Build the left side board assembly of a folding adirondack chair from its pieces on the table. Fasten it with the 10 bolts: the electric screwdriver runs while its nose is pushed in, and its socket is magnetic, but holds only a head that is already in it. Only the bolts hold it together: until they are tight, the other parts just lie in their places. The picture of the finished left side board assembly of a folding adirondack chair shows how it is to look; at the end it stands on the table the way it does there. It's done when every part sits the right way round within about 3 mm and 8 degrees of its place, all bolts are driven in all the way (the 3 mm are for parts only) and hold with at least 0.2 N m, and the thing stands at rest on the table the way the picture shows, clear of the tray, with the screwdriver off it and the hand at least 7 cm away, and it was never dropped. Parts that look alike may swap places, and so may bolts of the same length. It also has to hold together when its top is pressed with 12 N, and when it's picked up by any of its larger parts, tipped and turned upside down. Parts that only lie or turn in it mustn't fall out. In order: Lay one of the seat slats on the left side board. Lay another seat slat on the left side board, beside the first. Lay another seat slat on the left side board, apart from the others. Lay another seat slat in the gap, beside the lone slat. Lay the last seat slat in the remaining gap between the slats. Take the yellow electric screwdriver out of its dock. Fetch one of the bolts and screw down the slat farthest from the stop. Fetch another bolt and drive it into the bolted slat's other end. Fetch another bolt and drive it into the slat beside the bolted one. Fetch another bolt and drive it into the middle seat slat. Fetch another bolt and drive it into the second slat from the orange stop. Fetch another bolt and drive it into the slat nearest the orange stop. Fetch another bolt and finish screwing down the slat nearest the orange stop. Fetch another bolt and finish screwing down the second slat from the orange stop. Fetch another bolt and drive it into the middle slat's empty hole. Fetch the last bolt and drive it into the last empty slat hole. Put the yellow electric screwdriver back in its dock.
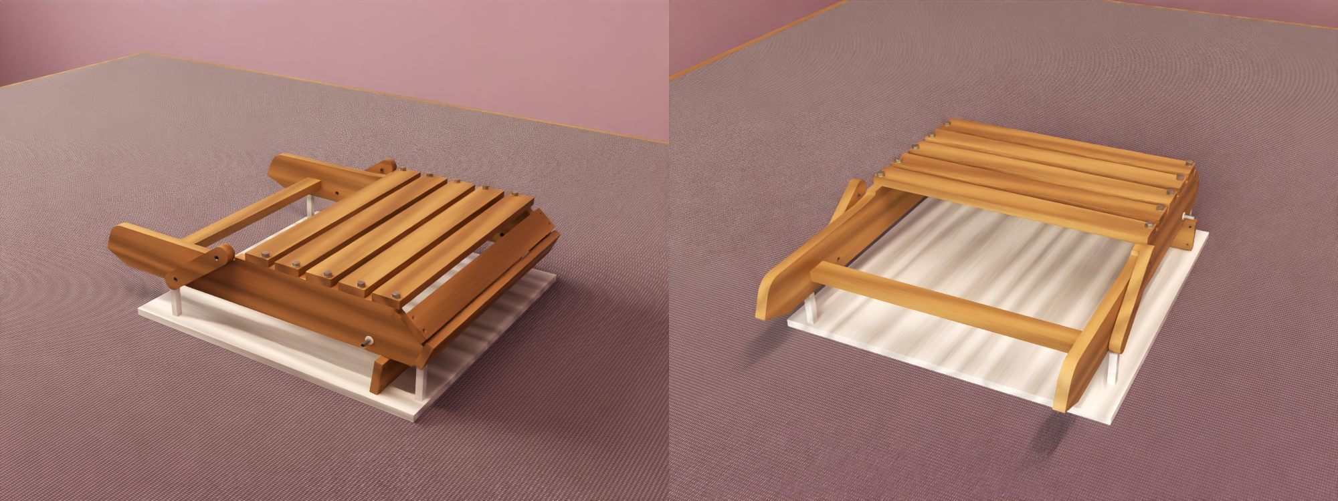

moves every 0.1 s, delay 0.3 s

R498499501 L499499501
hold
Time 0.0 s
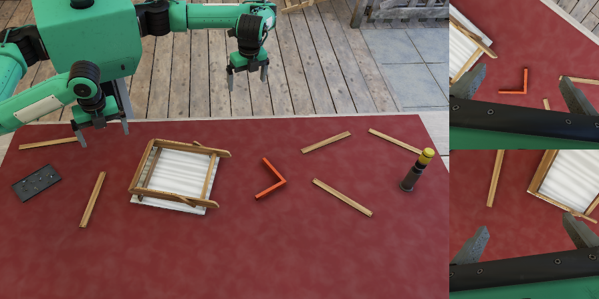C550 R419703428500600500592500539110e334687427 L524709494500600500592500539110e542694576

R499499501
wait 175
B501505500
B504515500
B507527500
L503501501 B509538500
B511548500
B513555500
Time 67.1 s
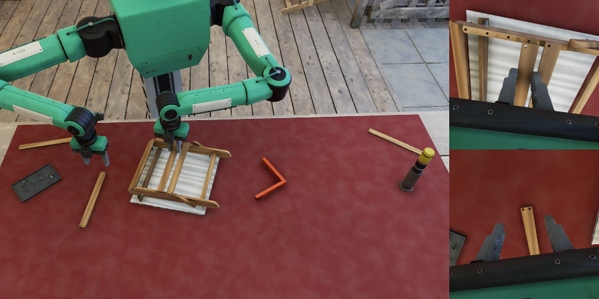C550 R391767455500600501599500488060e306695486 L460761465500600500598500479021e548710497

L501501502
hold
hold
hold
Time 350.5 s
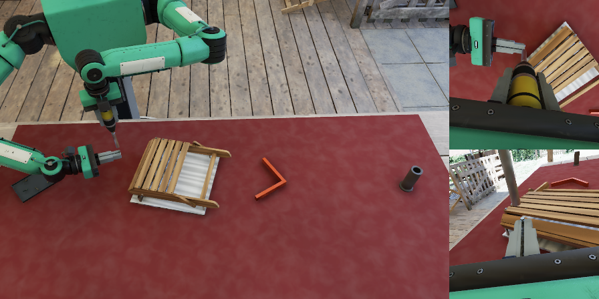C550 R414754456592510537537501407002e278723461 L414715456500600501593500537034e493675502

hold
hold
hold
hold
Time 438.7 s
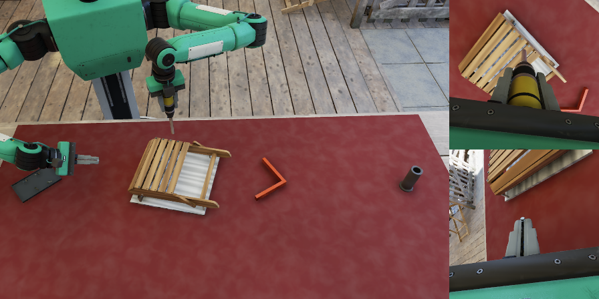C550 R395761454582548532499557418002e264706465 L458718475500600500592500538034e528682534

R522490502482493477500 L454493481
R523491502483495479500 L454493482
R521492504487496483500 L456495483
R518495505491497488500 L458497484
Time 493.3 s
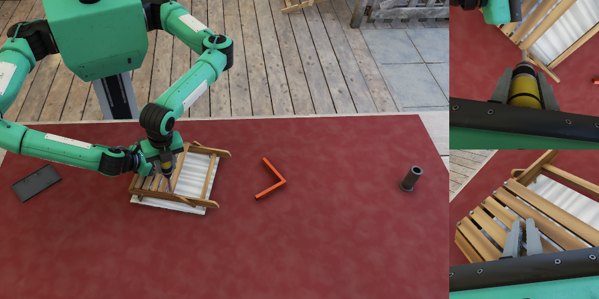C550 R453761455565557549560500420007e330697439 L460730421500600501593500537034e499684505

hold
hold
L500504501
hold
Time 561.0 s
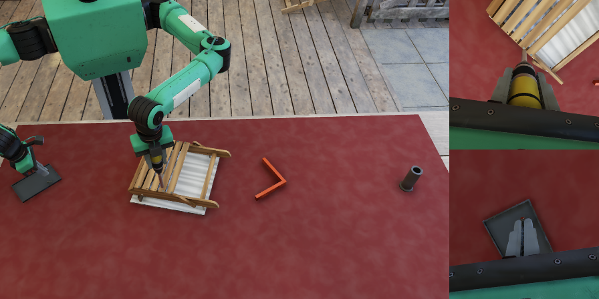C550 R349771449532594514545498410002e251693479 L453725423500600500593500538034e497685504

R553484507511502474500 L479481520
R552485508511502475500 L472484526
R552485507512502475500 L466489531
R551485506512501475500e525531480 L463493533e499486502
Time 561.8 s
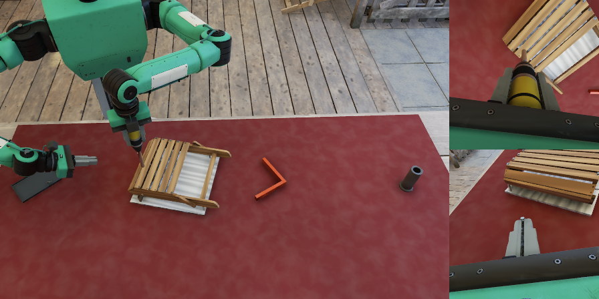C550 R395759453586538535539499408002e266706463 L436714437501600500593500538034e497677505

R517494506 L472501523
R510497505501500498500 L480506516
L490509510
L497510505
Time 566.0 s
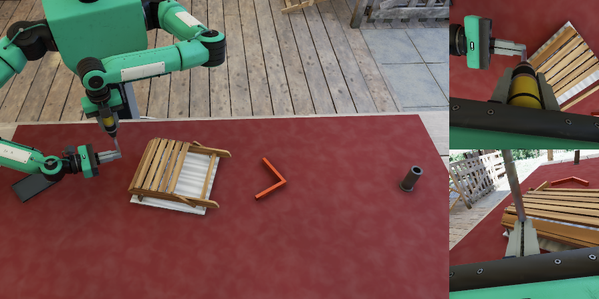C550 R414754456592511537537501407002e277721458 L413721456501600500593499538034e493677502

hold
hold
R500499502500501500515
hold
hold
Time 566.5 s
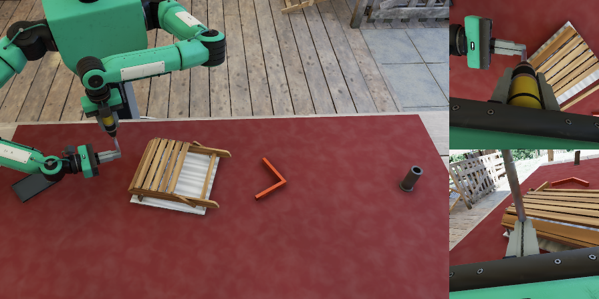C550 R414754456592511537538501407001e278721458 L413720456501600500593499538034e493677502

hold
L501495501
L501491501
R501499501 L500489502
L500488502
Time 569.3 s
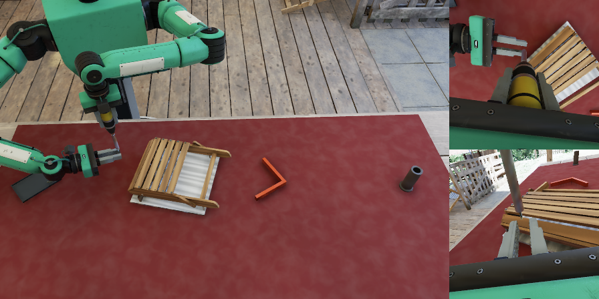C550 R414754456592511537537501407016e277721458 L413716456500600500593500538034e493675503

R502499501499499501493 L524498479
R507498500498498503500 L530500473
R514496498496497506500 L534502469
R523496496493494512500 L536503467
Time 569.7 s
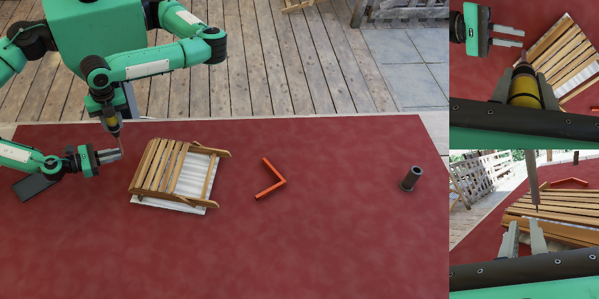C550 R414754456592511537537501407016e277721458 L419716451500600500593500538034e494676503

R531497494490491517500e546454468 L535505467
R536501493488489520500 L533507469
R535506493488488520500 L529509474
R528512494491490517500 L521510481
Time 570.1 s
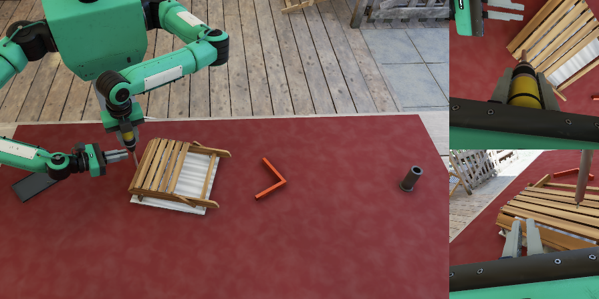C550 R422753455587526542544499410008e285714452 L434718436500600501593500538034e496678504

R520515496494494512500 L513508487
R510514499496497506500 L506505494499500500500
R504510501498498503500 L501503499
R501507501
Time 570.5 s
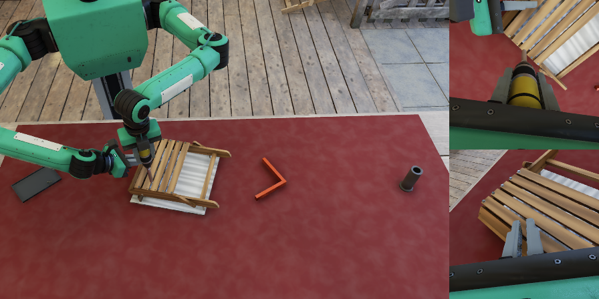C550 R436757451569554549558500418008e310695441 L445723425500600501593500538034e495680503

L500499501
hold
hold
R500502502
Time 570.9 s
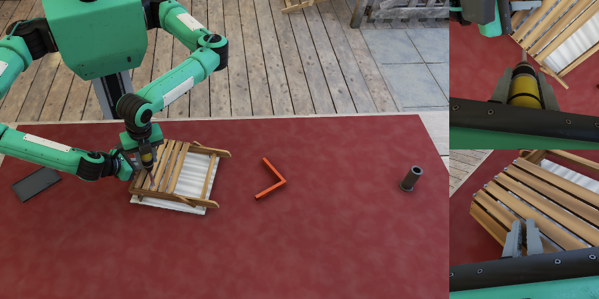C550 R438761451565558549560501420008e317694440 L446725424500600500593500538034e495682503

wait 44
L500500502
L500503503
L501505503
L501505502
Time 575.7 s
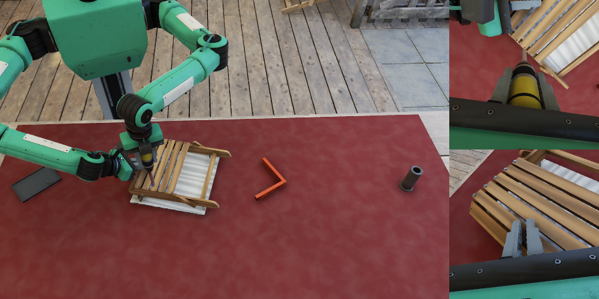C550 R438761451565557549560501420008e317695440 L446725424500600500593500538034e495682503

L500504501
L500504501
L500504501
L500505501
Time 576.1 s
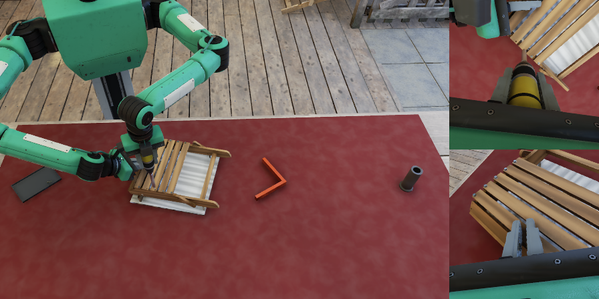C550 R438761451565557549560501420008e317695440 L446728424500600500593500538034e496683503

L500505502
L500505502
L500504501
L500505501
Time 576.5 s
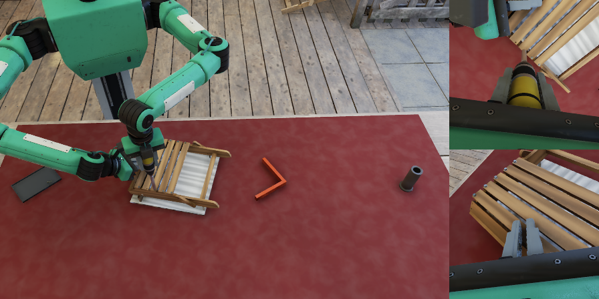C550 R438761451565557549560501420008e317694440 L446730424500600500593500538034e496684503

L500505501
hold
L501504501
hold
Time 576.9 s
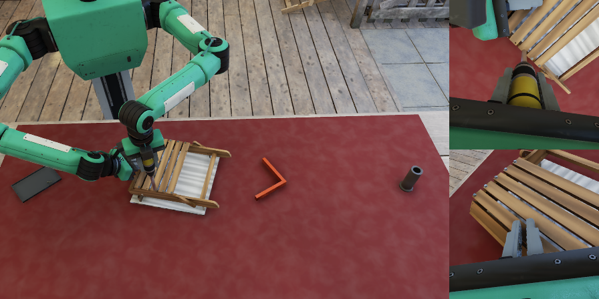C550 R438761451565557549560501420008e317695440 L446732424500600499593500538034e496685503

hold
L501504501
hold
L500504502
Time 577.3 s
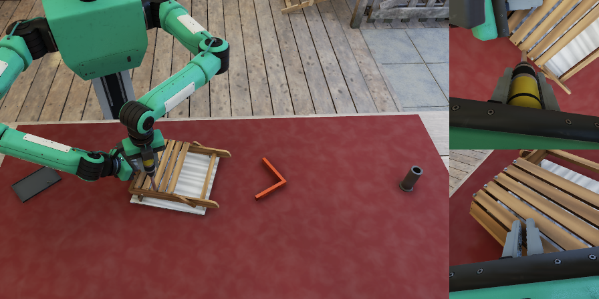C550 R438761451565557549560501420008e317695440 L446732424500600500593500538034e496685503

hold
L500504502
L500504501
hold
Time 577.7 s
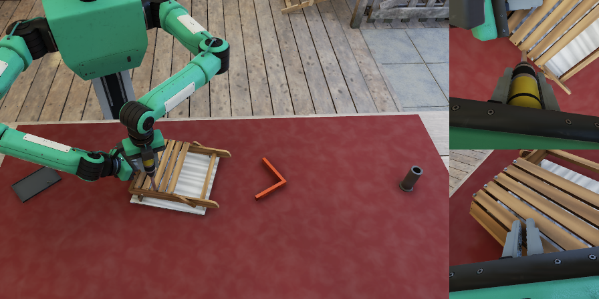C550 R438761451565557549560501420008e317695440 L446732424500600499593500538034e496686503

L499504501
L500504501
L500504500
L501504500
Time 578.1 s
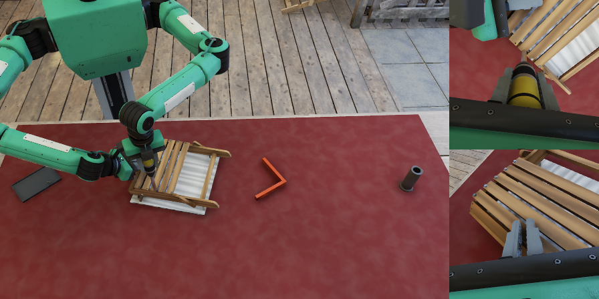C550 R438761451565557549560501420008e317695440 L446732424500600499593500538034e496686503

hold
hold
L500504501
hold
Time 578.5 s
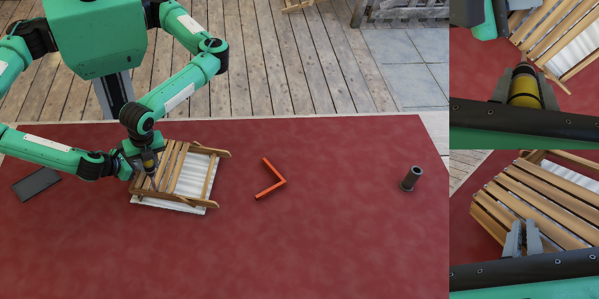C550 R438761451565557549560501420008e317695440 L446732424500600500593500538034e496686503

Le499508499
hold
R500502501500500500500
L500504501
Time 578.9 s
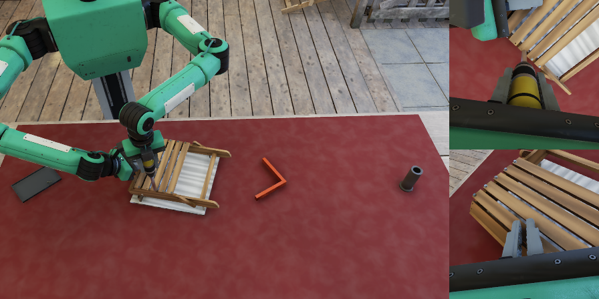C550 R438761451565557549560501420008e317695440 L446732424500600500593500538034e496686503

hold
hold
hold
L500504501
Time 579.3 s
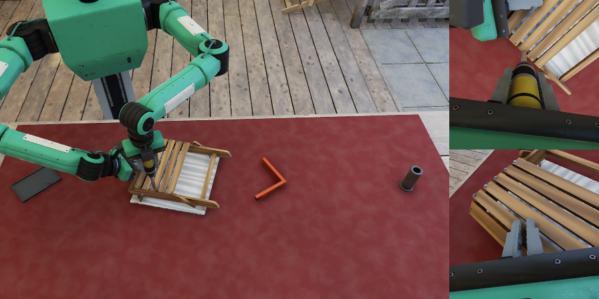C550 R438761451566557549560500420008e317695440 L446733424500600500593500538034e496687503

L500505501
hold
hold
hold
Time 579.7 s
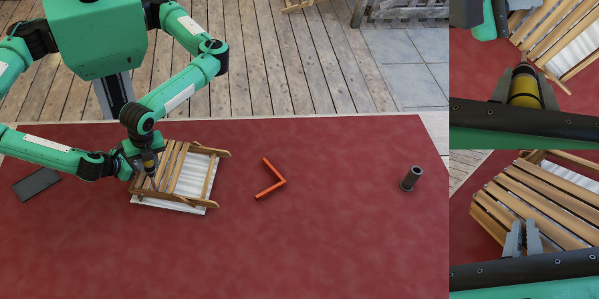C550 R438761451566557549560500420008e317695440 L446733424500600500593500538034e496687503

hold
hold
hold
L500505501
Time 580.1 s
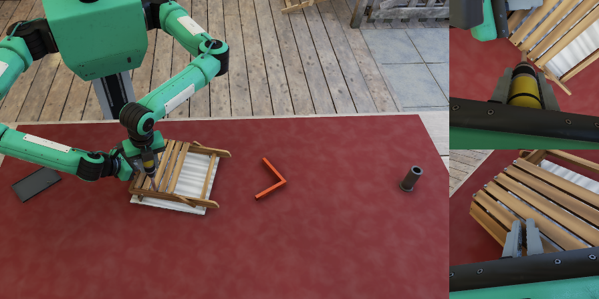C550 R438761451566557549560500420008e317695440 L446733424500600500593500538034e496687503

hold
hold
hold
hold
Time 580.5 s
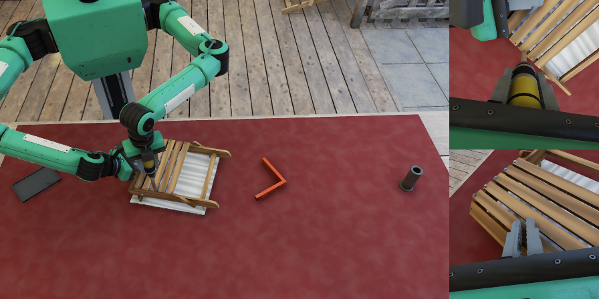C550 R438761451566557549560500420008e317695440 L446733424500600500592500539034e496687503

Re503498500
hold
hold
hold
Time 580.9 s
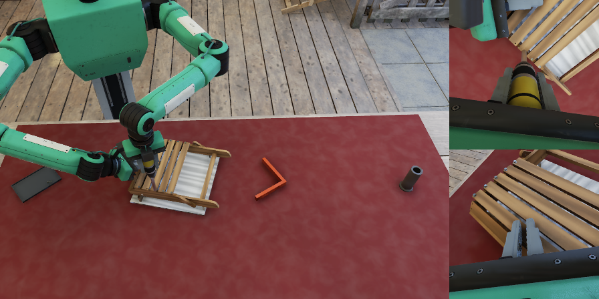C550 R438761451566557549560500420008e317695440 L446733424500600500593500538034e496687503

hold
hold
hold
hold
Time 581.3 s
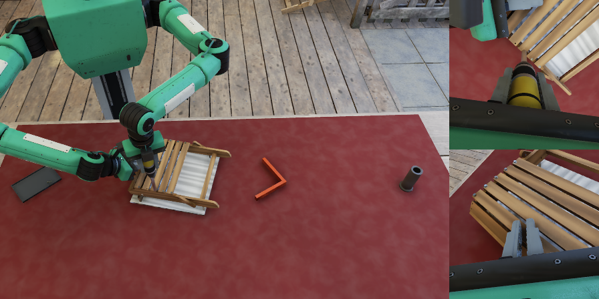C550 R438761451566557549560500420008e317694440 L446733424500600500593500538034e496686503

hold
hold
hold
hold
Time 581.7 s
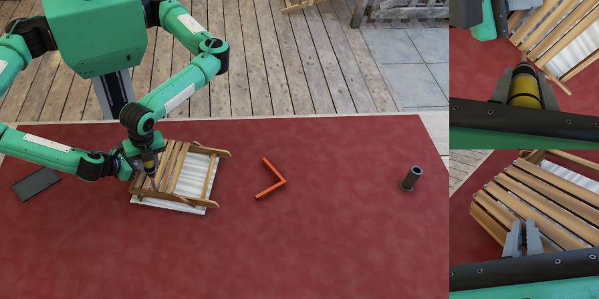C550 R438761451566557549560500420008e317694440 L446733424500600500593500538034e496686503

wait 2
L500504501
L500503501
L500501501
L500498501
L500496501
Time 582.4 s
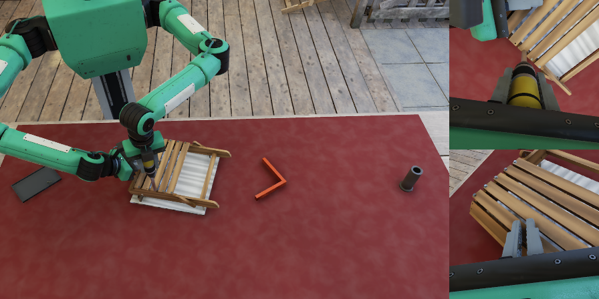C550 R438761451566557549560500420008e317694440 L446733424500600500593500538034e496686503

L500494501
L500491501
L500487501
L500486502
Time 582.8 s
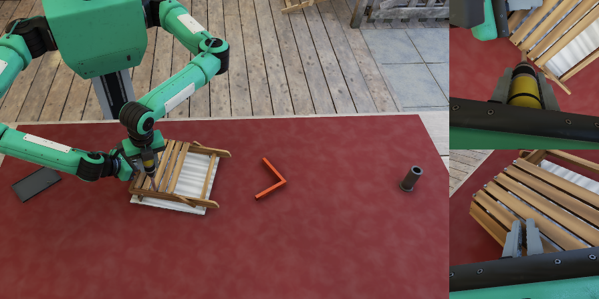C550 R438761451566557549560500420008e317694440 L446732424500600500593500538034e496685503

R499499502 L500487501
R499495501 L500489501
R496490498 L500493502
R491485494 L500496502
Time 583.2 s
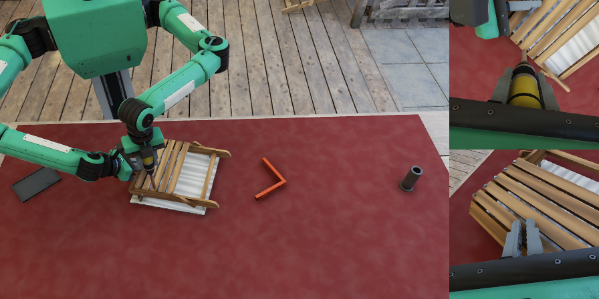C550 R438761451566557549560500420008e317694440 L446728424500600500593500538034e496683503

R482484487
R474485481
R466487477501502502500e475494506
R460490477502503504500
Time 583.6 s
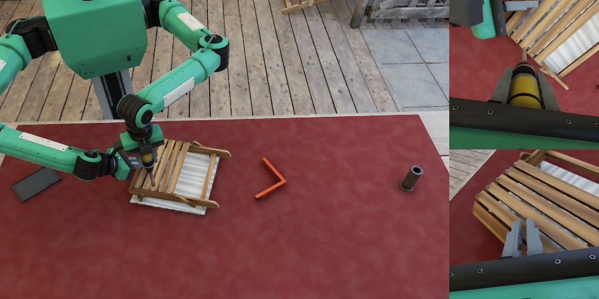C550 R436757449565557549560501420008e315692440 L446725424500600500593500538034e496682503

R456495479505506507500e472490509
R454499482508510512500
R452503487510515516500
R451506492512518520505 L501498502
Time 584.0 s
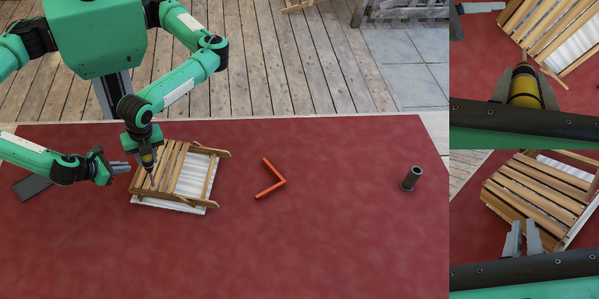C550 R421752439565559548558503418008e303689443 L446726424500600500593500538034e495683503

R450507495513520521500
R450506496512521521504e474489514
R451506497512522521500e472498515
R453507497512523521500e472506516
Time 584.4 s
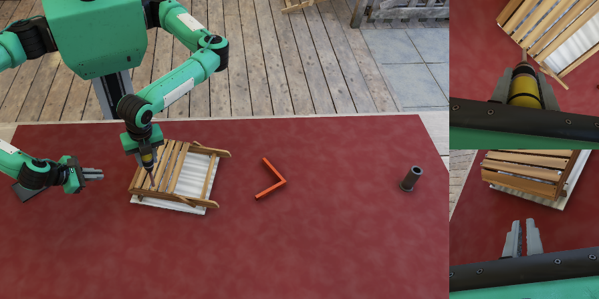C550 R400753433561566544535527411011e290682449 L446725424500600500593500538034e495682503

R457507498511524520500e475507516
R460506499510525520500e478506516
R463505501509526519500e480507515
R466506501509526519500
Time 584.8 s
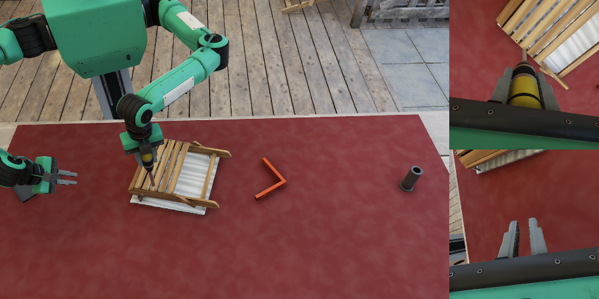C550 R378756431553576539492549413015e276680456 L446725424500600500593500538034e496682503

R470506503508527518500e486505512
R474506503507528517500
R477506505506528517500
R481505506505528516500e492504507
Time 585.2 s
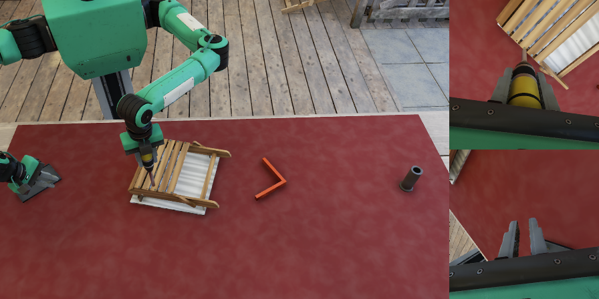C550 R361759430543585532446552434015e266682464 L446725424500600500593500538034e496682503

R485506508505529515500
R488507509504530515500
R492506510503531514500
R494505512502531513500e498505502
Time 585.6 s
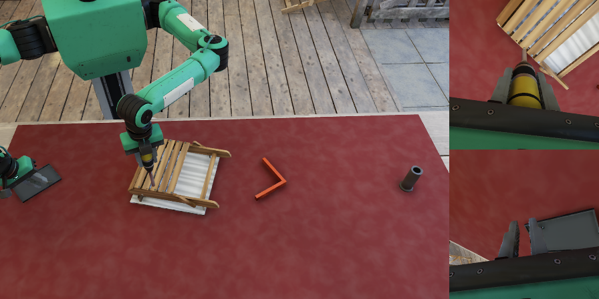C550 R351762432532592524413539469015e259685469 L446725424500600500593500538034e495682503

R496505514501531512500
R499505515500531512500
R503505515499532511500
R505506516498532511500
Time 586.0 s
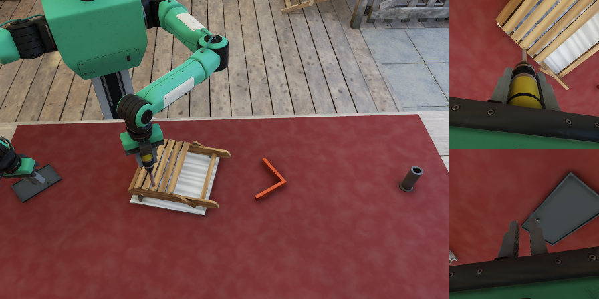C550 R347766436522596516403519515015e257686472 L446725424500600500593500538034e496683503

R505507517498530510500
R506508516498528508500
R506509513497523506500
R505510510498517504500
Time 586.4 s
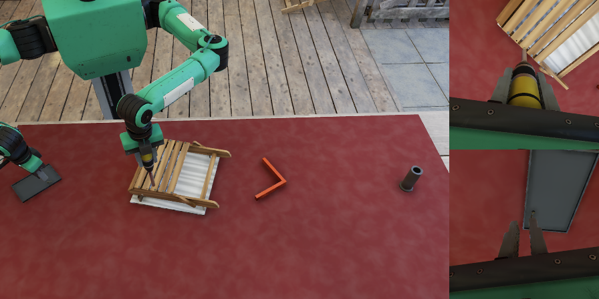C550 R347769442510599507419504559015e259686470 L446725424500600500593500538034e495683503

R503509506499510503500e508507492
R502508503499504501500
R501505502500501500500
hold
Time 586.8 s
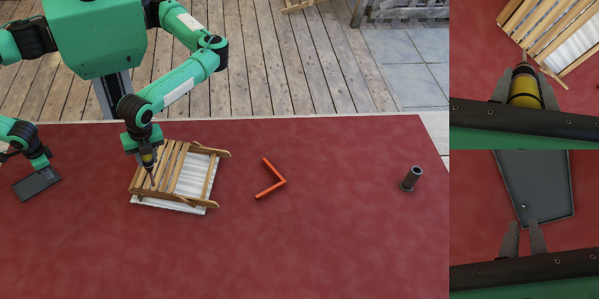C550 R349773447501600501444500583015e263686466 L446725424500600500593500538034e495683503

hold
hold
hold
hold
